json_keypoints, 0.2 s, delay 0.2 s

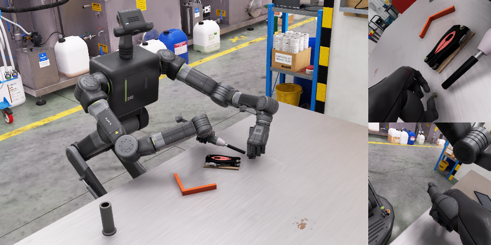R 399 77 11, -31 1 -95, -38 91 13, 0, tips 55 100 78, 21 41 78, 5 39 78, -11 37 77, -29 50 79. L 650 147 9, 0 0 -100, -25 97 0, 6, tips 18 -32 106, 18 -62 107, 7 -43 74, -10 -41 66, -21 -39 59. Base. Camera 1614 -1186 973, -64 63 -44, 72 70 -5
{"right": {"points": [436.6, 75.9, 125.6, 403.3, 67.8, 10.1, 395.6, 86.1, 12.8], "thumb": [54.5, 99.7, 77.9], "index": [21.4, 41.0, 78.1], "middle": [5.2, 38.8, 78.1], "ring": [-10.8, 37.5, 77.2], "little": [-29.3, 50.4, 79.5]}, "left": {"points": [649.9, 147.5, 129.2, 646.3, 159.9, 9.2, 652.8, 134.9, 9.2], "thumb": [17.6, -31.8, 106.1], "index": [17.9, -62.1, 107.5], "middle": [6.7, -43.1, 73.7], "ring": [-9.8, -40.6, 65.7], "little": [-21.4, -39.4, 59.2]}, "base": [0.0, 0.0, 0.000]}

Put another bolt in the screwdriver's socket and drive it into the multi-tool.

{"right": {"points": [435.8, 75.6, 127.1, 403.5, 67.9, 11.4, 395.9, 86.2, 14.0], "thumb": [55.1, 99.9, 77.8], "index": [21.5, 42.1, 75.6], "middle": [5.2, 40.5, 74.2], "ring": [-10.9, 38.0, 72.9], "little": [-29.3, 50.3, 79.1]}, "left": {"points": [651.5, 144.4, 119.8, 648.8, 156.9, -0.2, 655.4, 132.3, -0.2], "thumb": [17.8, -31.7, 105.9], "index": [17.7, -61.6, 107.4], "middle": [6.6, -43.2, 73.9], "ring": [-9.8, -40.6, 65.9], "little": [-21.2, -39.3, 58.9]}}
